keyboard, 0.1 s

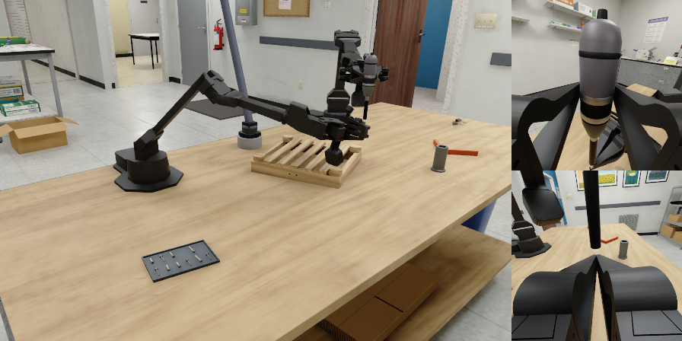R 328 323 1171, 75 13 65, 66 0 -75, 0. L 334 180 1174, -6 -1 -100, -100 0 6, 35. Camera 512, 0 37 93, 100 0 0

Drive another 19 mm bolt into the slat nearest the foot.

L> x10
